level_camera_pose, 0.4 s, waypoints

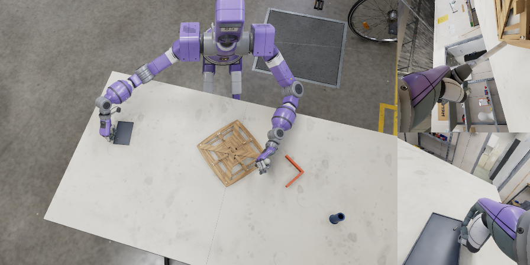R -552 1662 707, 18 98 -6, -31 0 -95, 0, tips 18 38 105, 19 55 106, 7 43 69, -10 41 61. L 288 1536 433, 19 22 -96, 91 34 26, 0, tips 35 -64 102, 20 -38 66, 5 -38 66, -10 -35 60. Base. Camera 1689, -3 92 40, 100 3 0
R362915427518598494469500405000t500500500i500500500m500500500r500500500 L572884358519522404591534526000t500500500i500500500m500500500r500500500 B500500500

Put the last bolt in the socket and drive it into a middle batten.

R363916427513599490442499419000t499498502i499502502m500500505r500500505 L572884358519523404590534526000t499500500i501492491m500492494r500493493
